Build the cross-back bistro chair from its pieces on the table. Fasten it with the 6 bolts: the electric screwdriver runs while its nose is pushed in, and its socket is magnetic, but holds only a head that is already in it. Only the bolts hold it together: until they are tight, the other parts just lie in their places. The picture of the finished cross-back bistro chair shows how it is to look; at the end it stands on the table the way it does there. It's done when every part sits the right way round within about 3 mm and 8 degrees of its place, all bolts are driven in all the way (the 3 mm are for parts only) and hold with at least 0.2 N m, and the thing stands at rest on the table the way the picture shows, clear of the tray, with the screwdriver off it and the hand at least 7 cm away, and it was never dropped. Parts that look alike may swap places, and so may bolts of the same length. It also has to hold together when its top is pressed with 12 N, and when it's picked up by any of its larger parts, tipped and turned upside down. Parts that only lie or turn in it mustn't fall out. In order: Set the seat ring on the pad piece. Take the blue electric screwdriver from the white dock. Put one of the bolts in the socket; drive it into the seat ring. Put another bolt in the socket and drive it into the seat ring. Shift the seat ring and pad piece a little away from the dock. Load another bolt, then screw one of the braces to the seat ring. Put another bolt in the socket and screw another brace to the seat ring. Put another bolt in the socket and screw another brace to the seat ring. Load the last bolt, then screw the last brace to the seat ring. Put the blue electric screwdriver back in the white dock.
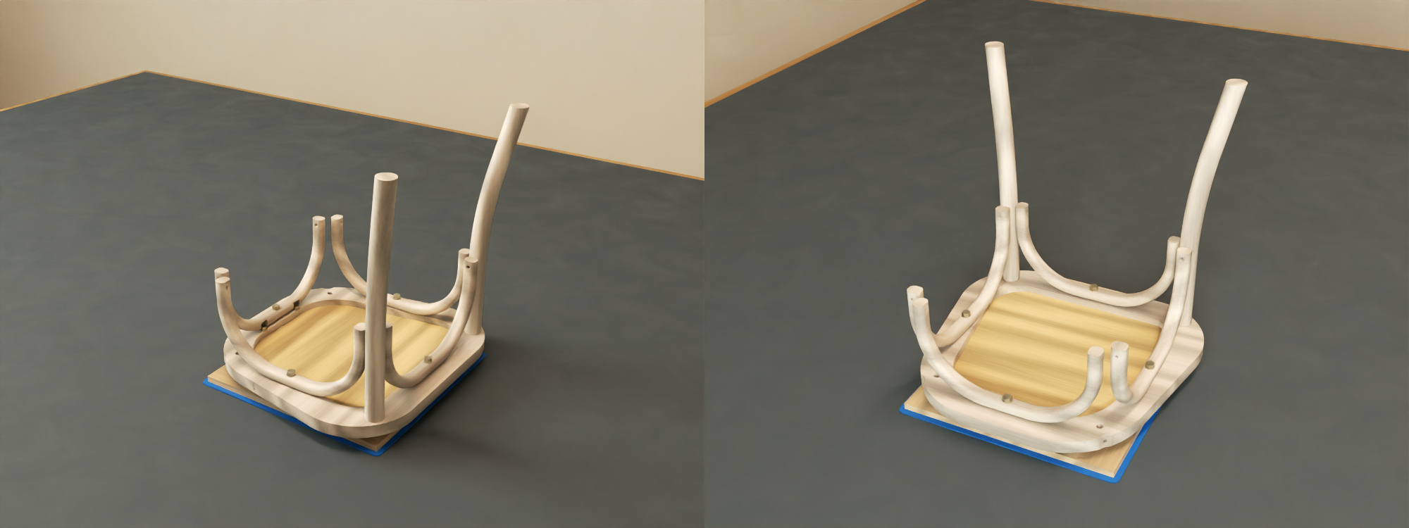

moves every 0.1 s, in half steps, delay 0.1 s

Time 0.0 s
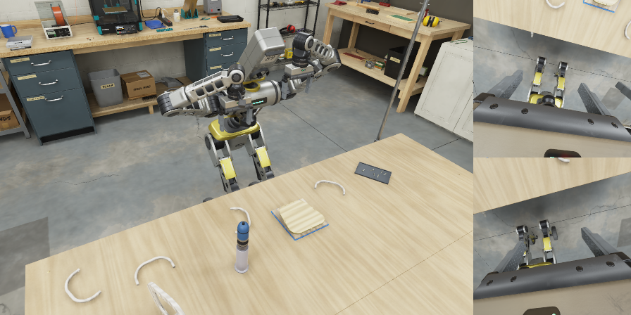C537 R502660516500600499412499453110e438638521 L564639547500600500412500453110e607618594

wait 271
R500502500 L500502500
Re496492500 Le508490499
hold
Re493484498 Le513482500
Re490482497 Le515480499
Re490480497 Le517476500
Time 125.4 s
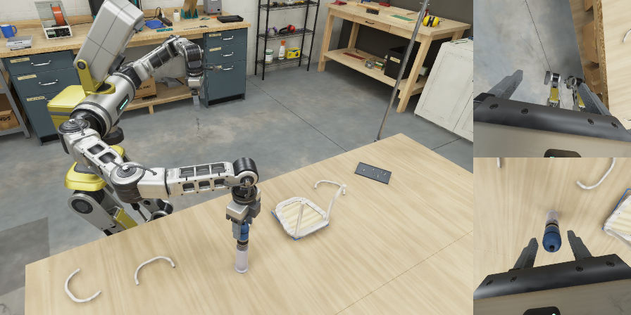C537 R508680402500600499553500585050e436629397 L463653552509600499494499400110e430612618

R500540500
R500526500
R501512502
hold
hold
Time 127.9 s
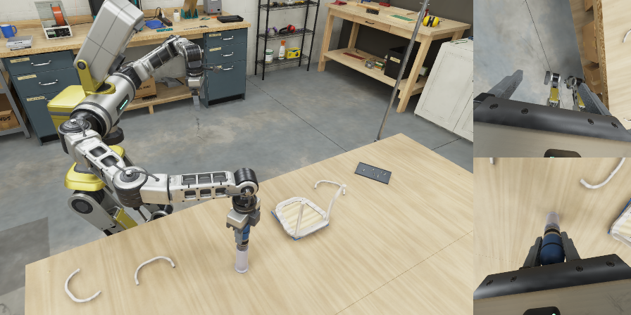C537 R508687402499600499553501584035e437633398 L464653552509600499494500400110e430612618

R501448497
R501436497
R504428499e504464505
R502424499 Le500500500
R500424500e505462509
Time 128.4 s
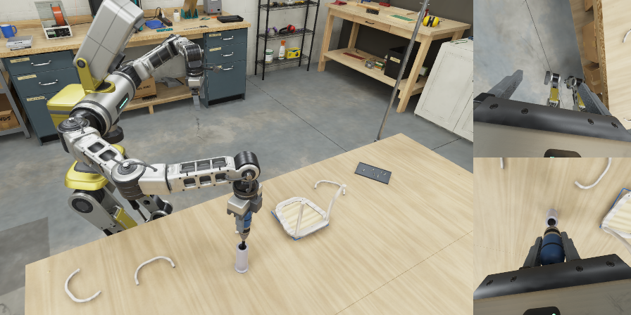C537 R509672402500600499554501584035e437627398 L464653552509600499494499400110e430611618

R496428500500500500500
R496438501
R494464500
R500482500
R500492500
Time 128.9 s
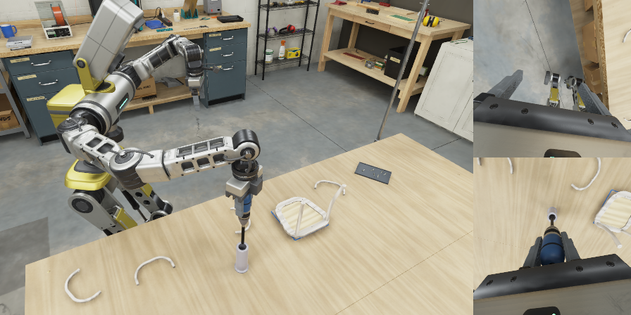C537 R508657402500600499554500584035e438620400 L464653552509600499494499400110e430612618

hold
hold
hold
R500498500
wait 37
R500496500
R501492502
R501484502
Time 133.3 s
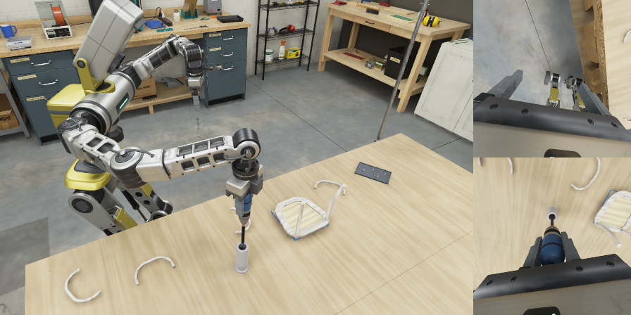C537 R508657402500600499554500584035e438620400 L464653552509600499494499400110e430612618

R500472500
R500458500
R500446500
R500448500
R498460501
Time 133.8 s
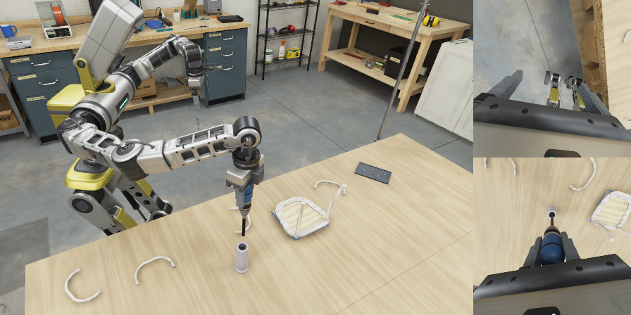C537 R508647402500600500554500584035e439615403 L464653552509600499494499400110e430612618

R498476501
R500488500
hold
hold
hold
hold
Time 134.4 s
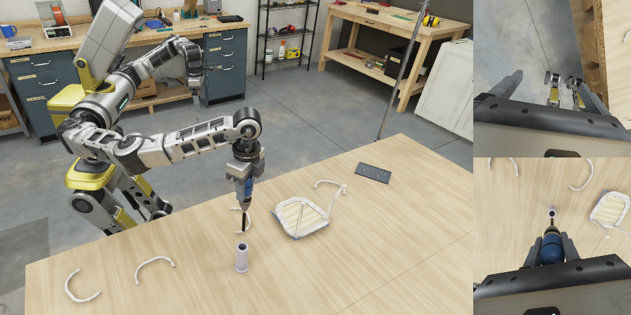C537 R508643402500600499554500584035e440612405 L464653552509600499494499400110e430612618

R501498502 L499500503 B500500503
R506498511500498500500 L496500508500498500500 B500500513
R519498529500494500500 L490500519500494500500 B500500528
R533498550500490500500 L482500532500490500500 B500500542
R537496561500488500500 L478500538500488500500 B500500554
R533496560497488499500 L476500534500490500500 B500500563
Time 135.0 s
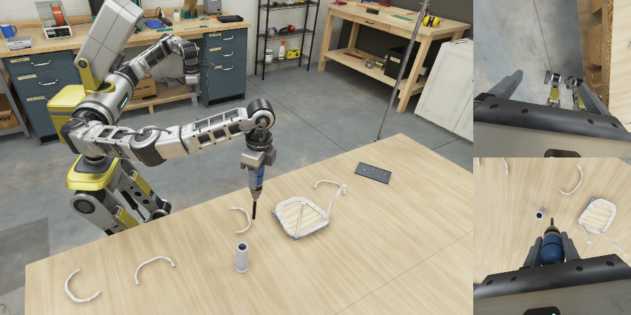C537 R519643418500600500544500590035e451612416 L457653562509600500505500400110e418613624

R523496551497490499500 L478500527500490500500 B500500570
R515496541500492500500 L480500520500492500500 B500500573
R509496531500494500500 L486500514500494500500 B500500573
R503496520499494498500 B500500569
R500498494499502498500 L501498497500502500500 B500500563
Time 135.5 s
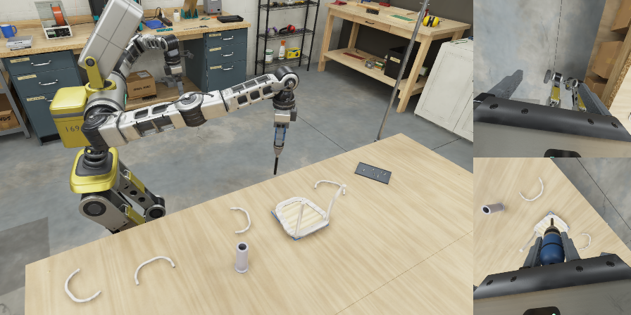C537 R539643473500600499510501599035e471608461 L433653588508600503539499408110e377615634

R498498471500506500500 L509498490500504500500 B500500555
R497500456503508501500 L519500487500506500500 B500500544
R497500450503508501500 L526500484500508500500 B500500530
R496498436500512500500 L534500481500510500500 B500500515
R495498427500512500500e504508413 L539498477500512500500
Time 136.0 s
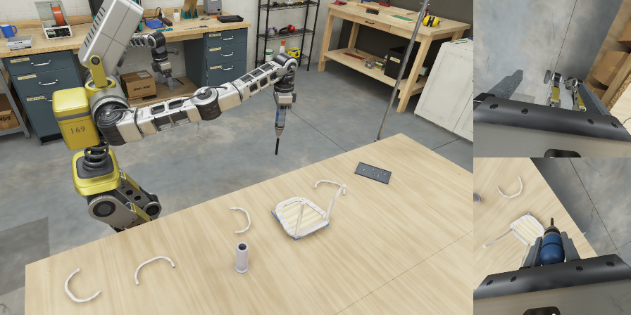C537 R542643498500600500495500600035e480610468 L420653596508600504552499414110e357614633

R493498434500510500500 L535500479500512500500
R494500455500508500500 L522500485500508500500
R495498481 L509502495
R498496494 L504500499
hold
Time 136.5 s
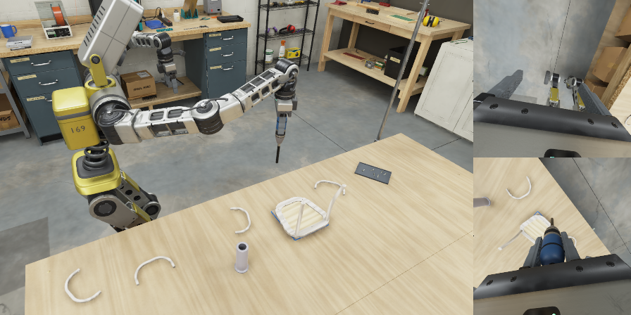C537 R541643485501600499503501600035e481613453 L426653592508600503545499411110e365612632

R499498498
hold
hold
hold
hold
B502500500
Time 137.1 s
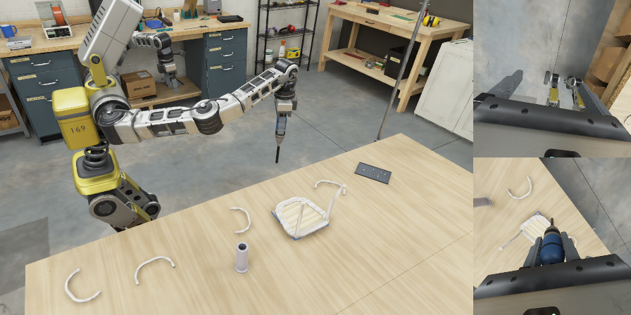C537 R541643485501600499503501600035e481613452 L427653592508600503545499411110e365612632

B507500500
B515500500
B522500500
B530500500
B536500500
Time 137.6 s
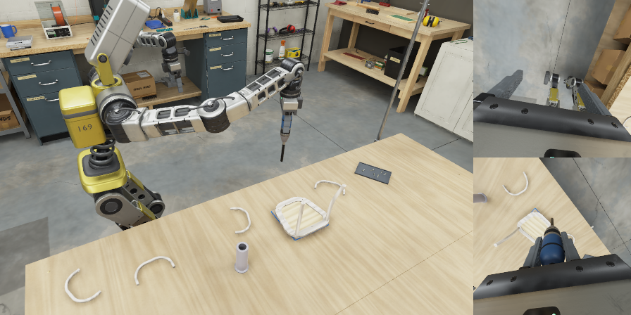C537 R548643488501600499503501600035e486613455 L433653595508600503545499411110e370612634

B543500500
B548500500
B554500501
R501498502 B558500501
B562500500
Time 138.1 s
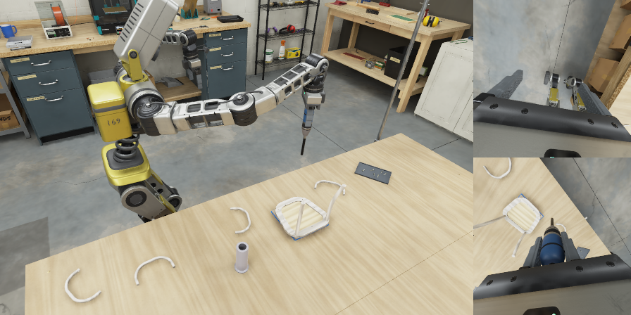C537 R570643500501600499503501600035e508613466 L456653606508600503546499411110e391612645

R500498500 B566500500
B569500500
B571500500
B572500500
B572500501
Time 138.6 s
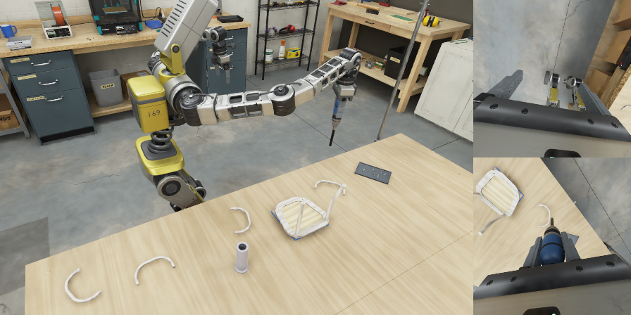C537 R603643516501600499503501600035e540612482 L489653623508600503546499411110e423612662

R501498502 B572500501
L498500501 B571500500
R499498498 L500500500 B569500500
B567500500
R497498499 B563500501
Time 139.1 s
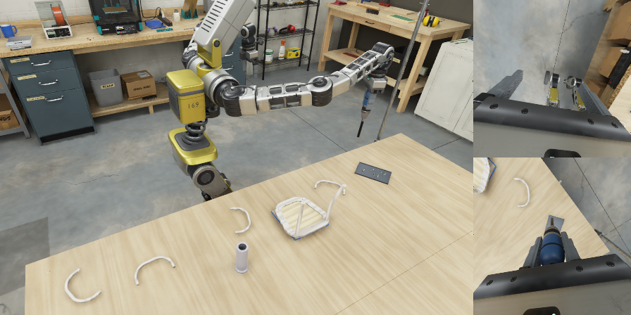C537 R638643534501600499503501600035e574612500 L523653641508600503546499411110e457612679

B559500501
B555500500
B550500500
B544500500
B538500500
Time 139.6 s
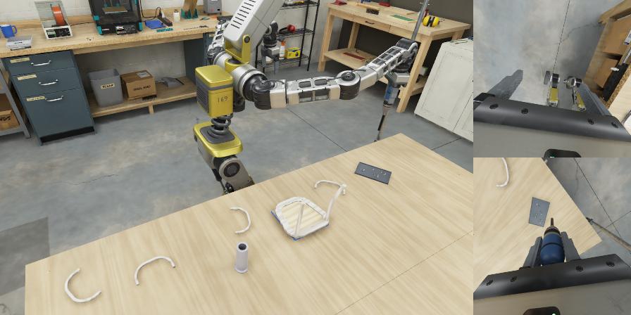C537 R665643548501600499503501600035e602613515 L550653655508600503546499411110e485612694

B531500500
B524500500
B517500500
B510500500
hold
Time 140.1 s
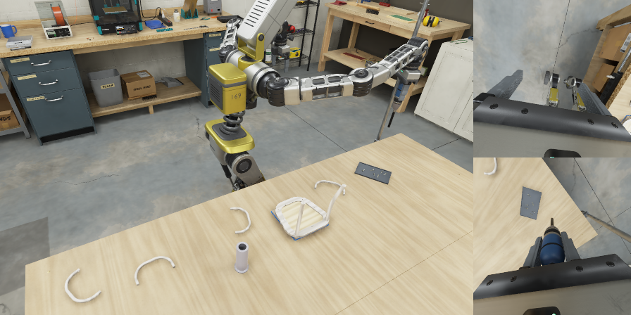C537 R677643555501600499503501600035e616613522 L562653661508600503546499411110e499612701

R497496497 L499500498 B500500495
R495496487500502500500 L505500496500502500500 B500500488
R497498474500506500500 L514500491500504500500 B500500481
R496500465500506500500 L517500487500506500500 B500500474
R493498462500506500500 L517498487500506500500 B500500468
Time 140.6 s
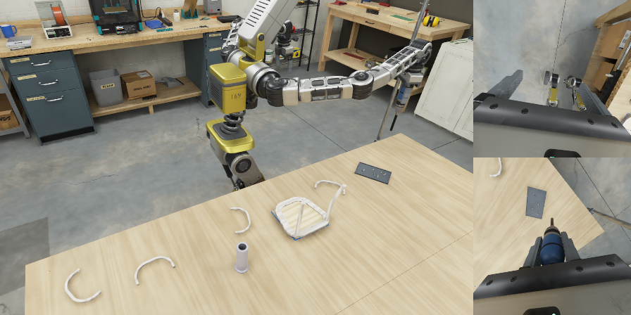C537 R676643544501600499509501600035e615613516 L567653658508600502540499408110e506611701

R491496463500506500500 L517498487500506500500 B501500461
R492498467500506500500 L516500486500506500500 B500500455
R490498467500506500500 L516502486500506500500 B500500449
R486498469500506500500 L513500484500506500500 B500500444
R487496471 L512500485500506500500 B500500439
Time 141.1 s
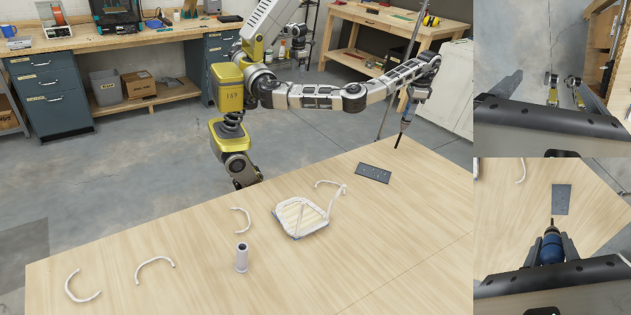C537 R665643508501600499531501595035e602615492 L584653643508600501519499402110e531611698

R488498474501504502500 L510500488500506500500 B500500434
R485498476500506500500 L508498486 B500500429
R484498478 L508498486499504498500 B500500426
R487498481500504500500 L506500487 B500500423
R488498485 L505500490500504500500 B500500420
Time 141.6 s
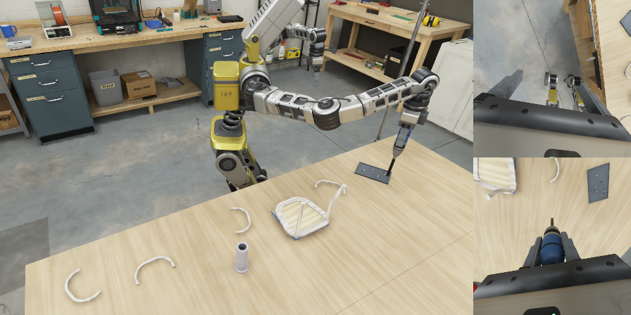C537 R638643464500600499558501582035e574616466 L602653616508600498488499401110e565610685

R488498490500504500500 L504500492 B500500418
R488498491 L502500493500502500500 B500500416
R492496495 L500500494 B500500415
R494496496 L500500496 B500500415
B500500416
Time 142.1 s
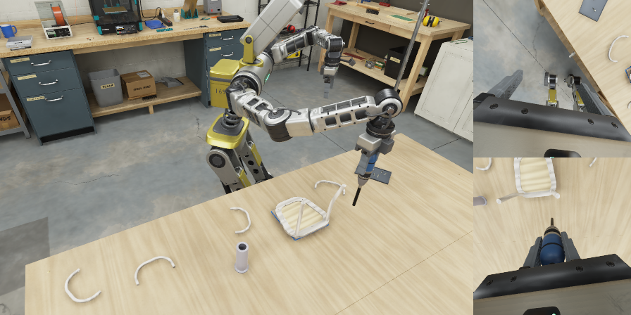C537 R594643427500600499582501558035e535616449 L611653583507600495456499410110e598610659

B500500416
R501498502 L499500503 B500500417
R503498503 L500500504 B500500419
R508498504 L500500506 B500500422
R512498504500498500500 L501500508 B500500425
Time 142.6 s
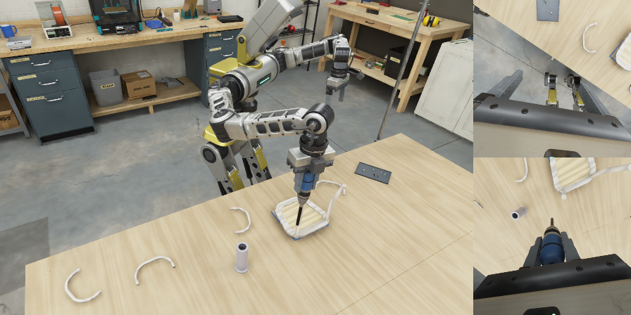C537 R545643407500600499595501530035e495616447 L608653551505600494431499428110e620610627

R516498503 L502500510500498500500 B500500429
R518496504500496500500 L504500511500496500500 B500500433
R520496503 L504500511500496500500 B500500437
R522496502500496500500 L505500513500496500500 B500500442
R523498500500496500500 L507500514500496500500 B500500447
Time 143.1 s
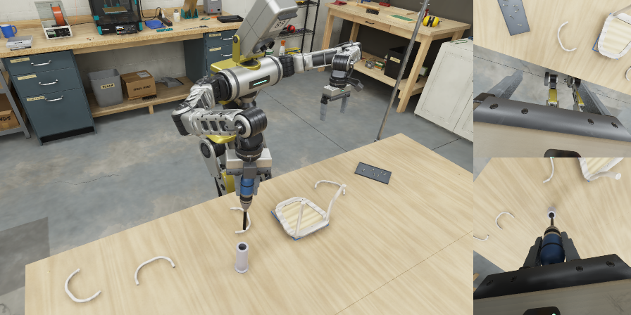C537 R506643403499600499600501507035e466616454 L601653528504600493416499446110e631610598

R528498500500496500500 L508500516500496500500 B500500453
R530498500500496500500 L508500516500496500500 B500500459
R532498499500494500500 L511498517500494500500 B500500466
R533498498500494500500 L511498517500494500500 B500500472
R537498497498494501500 L511500519498494501500 B500500479
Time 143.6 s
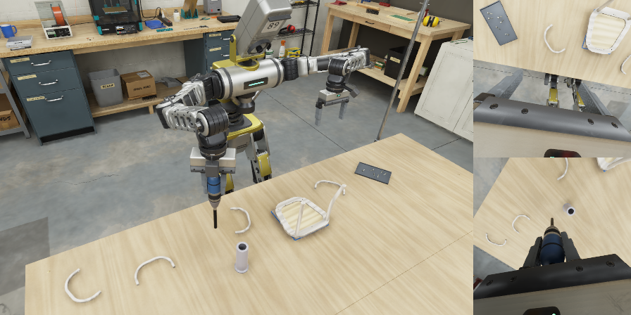C537 R487643405500600500600500496035e453615462 L595653518503600492411499455110e634611582

R537496495498494501500 L511500519500494500500 B500500486
R537496495500494500500 L513500519500494500500 B500500493
R537498495500494500500 L513500519500494500500
R531498497500494500500 L511500517500494500500
R521498499 L507500512
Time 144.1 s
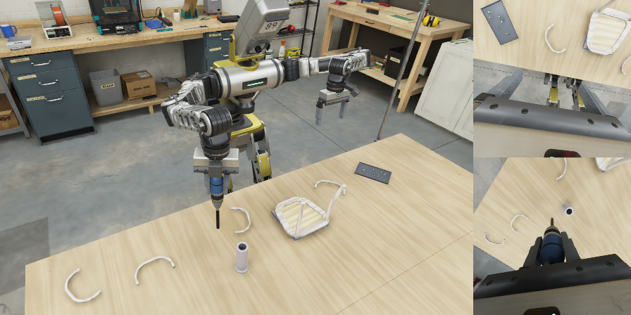C537 R491643404499600499600501498035e456614463 L596653520503600492412499453110e635612582

R510498498 L502500506500498500500
L501500502
hold
R501496502
hold
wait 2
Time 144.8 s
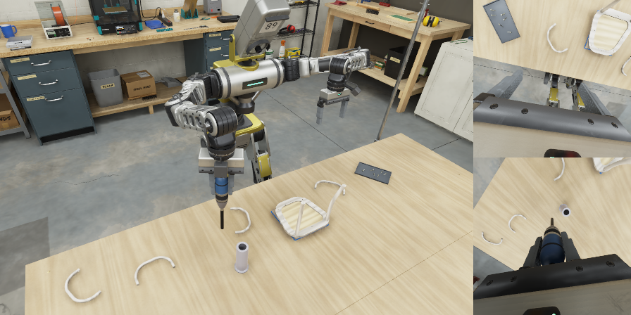C537 R493643404499600499600501499035e459613463 L597653521503600492412499452110e636613584

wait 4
L511506500
L526516501500498500492
L549532501499488498500
L573546501500476496472
L587554500499462492500
L593556498498452490472
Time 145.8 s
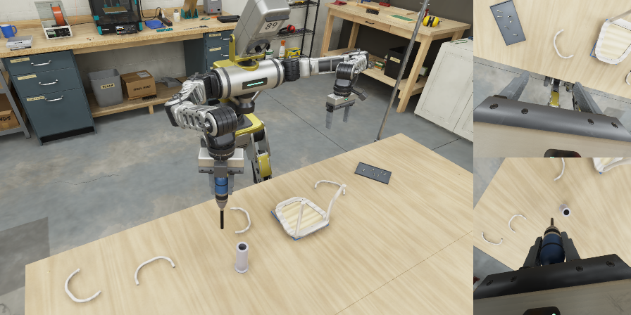C537 R493643404500600499600500499035e459613463 L607660521505600493417500445074e636617589

L592558500498446488500
L591560505495442487472
L592560507493440486500
L589560506491440486491
L586560502491444486500e500510506
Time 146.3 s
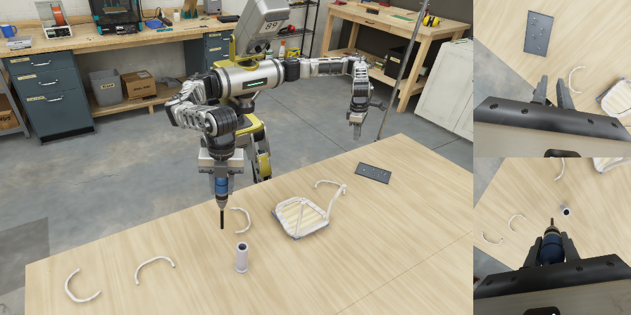C537 R493643404499600499600501499035e459613463 L632676522519598496454505411018e637623595

L584560501491450486500
L577558501491460488500
L571558502492472490500
L554548502493486494500
L534534500
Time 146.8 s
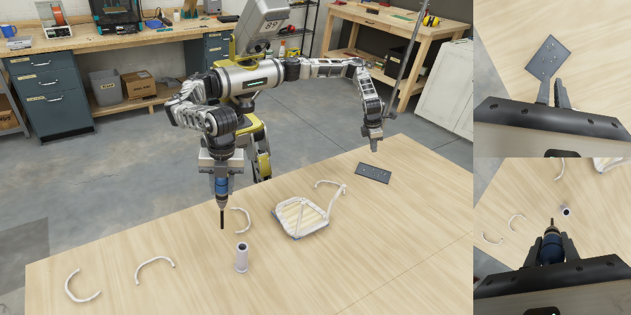C537 R493643404499600499600501499035e459613463 L654692523530595499494501400010e637627595

L517516500
L504504500500500500500
L500500500
hold
hold
hold
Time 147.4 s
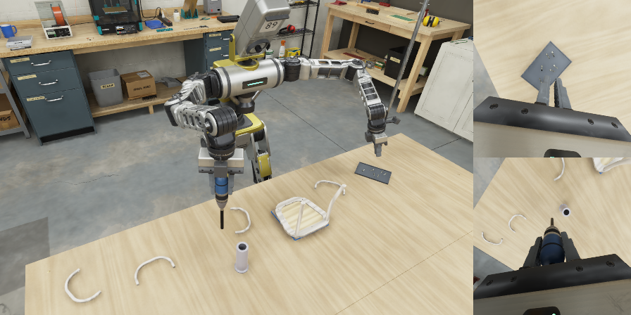C537 R493643404499600499600501499035e459613463 L658696523531595499497500400010e637628595

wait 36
L501502502
L498512507499496503500
L495526515498488505500
L491540522494472513500
L488548526490456521500
L487550524490448525500
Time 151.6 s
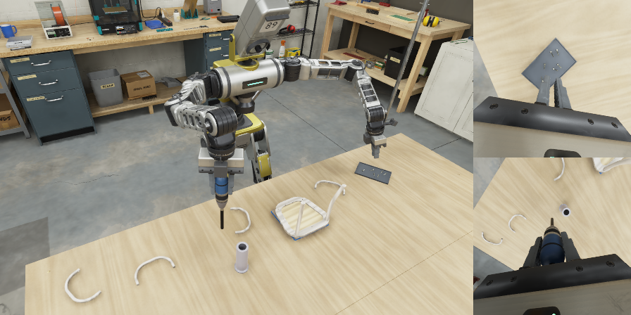C537 R493643404499600499600501499035e459613463 L657702526526596500507498400010e637630596

L487550522494446525500
L487552517496448523500
L488550513497454520500e501508491
L494538507500472511500
L498522501
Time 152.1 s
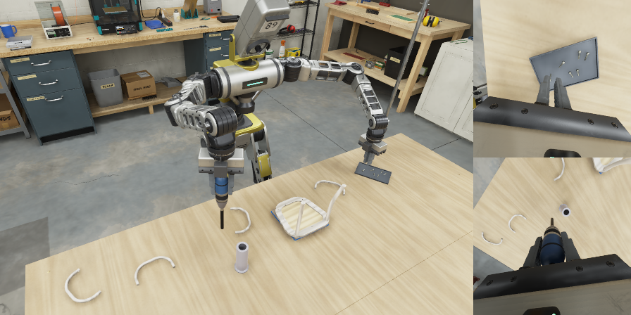C537 R493643404500600499600500499035e459613463 L654716532504600501553499415010e637633596

hold
hold
hold
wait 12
L500502500
L500506500501502502500
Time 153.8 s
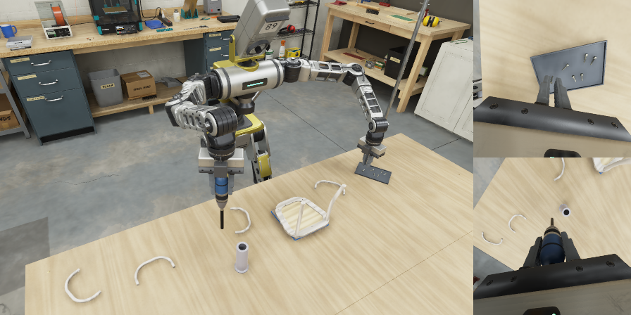C537 R493643404499600499600501499035e460614463 L654718532503600502556500417010e637634595

L499512498
L501522497498504501500
L501526497
L500524500500502500500
L500516500
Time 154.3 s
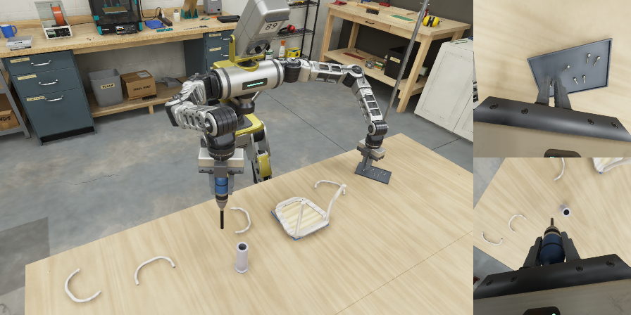C537 R493643404499600499600501499035e460614463 L654723531503600501554500416010e637635593

L501512502
L501506502
hold
L501504502500500500497
hold
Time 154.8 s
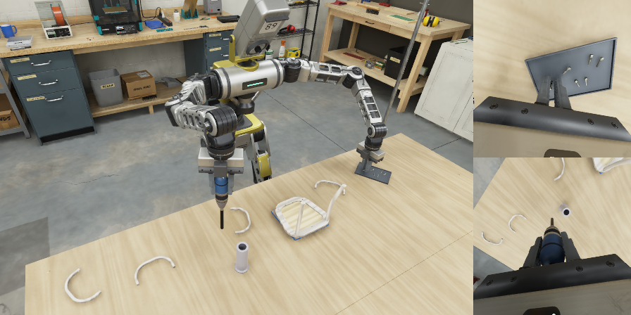C537 R493643404500600499600500499035e460614463 L654725531503600501554500416010e637636592

L500504500500500500497
hold
hold
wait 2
L500504500500500500509
hold
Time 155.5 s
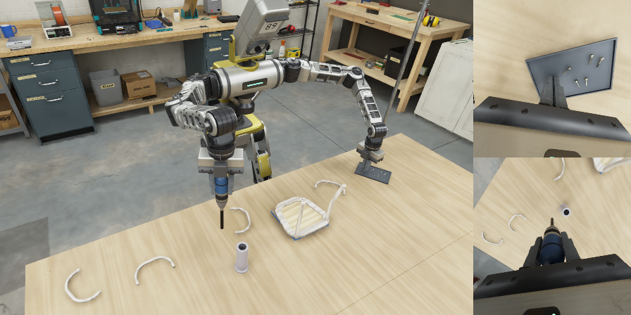C537 R493643404499600499600501499035e460614463 L654725531502600501554500416002e637636593

hold
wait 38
R503494501 L501500502
R503482503 L498490501
R514472514500504500500 L489474493
R541478536501514497500e490490502 L464458473497502510500
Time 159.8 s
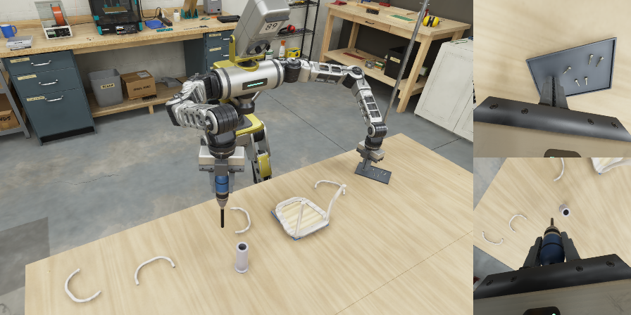C537 R493641404499600499600501499035e460613463 L653723531502600501554500416002e637636593

R565492555502526495500e480492503 L440454452494506519500
R573506565505544492500e480498503 L424460438489510529500
R571512566509558488500 L416468435486512537500
R568514563510564488500 L416470435482512545500
R563514556510564488500 L415474435480514546500
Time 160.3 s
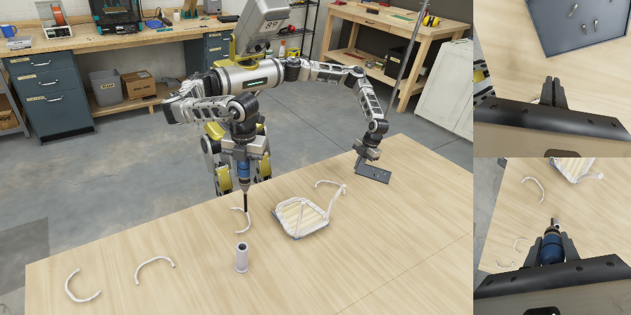C537 R510641420507600502593494463035e457612463 L635713517478597493547504412002e637634588

R557514550513564489500e494512500 L415472435479514546500
R551514545515564488500 L413470436478512544500
R548514544516564490500 L412470434479510542500
R548514544517564489500 L415470435481508535500
R550514543518564491500 L420472438484506525500
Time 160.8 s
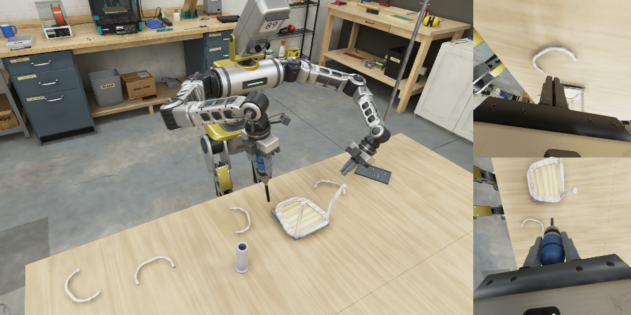C537 R525645433519598506555494417035e455616463 L612705499441578480534503406002e635641579

R548510544521562492500 L431474446489504517500e491508463
R546508545523562492500e502506499 L453484466
R546510543523562492500 L477492483499500503500
R546512543523560494500 L490496495
R547514542527560492500
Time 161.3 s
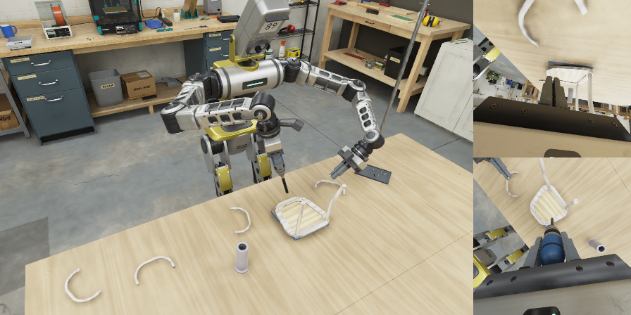C537 R538649445532594510500510401035e456620462 L599700489432570477532500405002e633643571

R546514538528560494500
R546512538528558494500
R549512542530558495500
R553514545532558495500
R555516546535556496500
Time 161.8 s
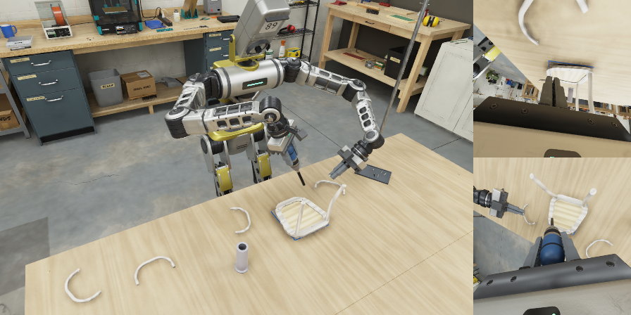C537 R551653456543589514451536421035e459623462 L599700489432570477532500405002e633643571

R558518549535556496500
R566518557535554498500
R569520560533548498500
R571526559525534497500
R564532551516522496500e546512502
